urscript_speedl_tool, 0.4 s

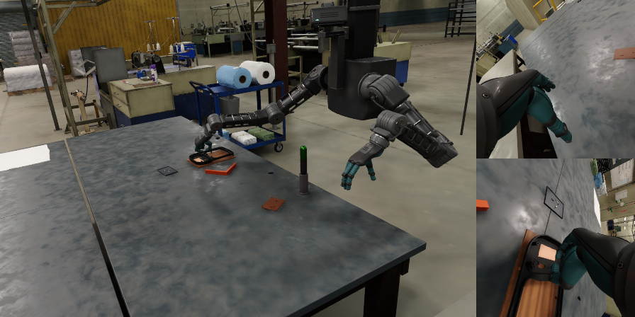R -249 701 1964, 9 87 49, -98 15 -8, 4, tips 17 33 106, 18 61 108, 7 43 74, -10 41 65. L 376 546 1117, 0 100 0, 95 0 32, 96, tips 15 12 123, 21 -106 124, 4 -106 125, -13 -107 122. Base. Camera 772, -3 36 93, 100 8 0

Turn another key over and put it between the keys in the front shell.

speedl(in_tool([-0.006, -0.001, -0.011, 0.00, 0.00, 0.00]), a=5) # right
rq_move(245) # right
set_thumb([0.000, 0.000, 0.000]) # right
set_index([0.001, 0.003, 0.003]) # right
set_middle([0.000, 0.000, 0.000]) # right
set_ring([0.000, 0.000, 0.000]) # right
speedl(in_tool([0.000, 0.000, 0.000, 0.00, 0.00, 0.00]), a=5) # left
rq_move(0) # left
set_thumb([0.000, 0.000, 0.000]) # left
set_index([0.000, 0.000, 0.000]) # left
set_middle([0.000, 0.000, 0.000]) # left
set_ring([0.000, 0.000, 0.000]) # left
set_base([0.000, 0.000, 0.000])
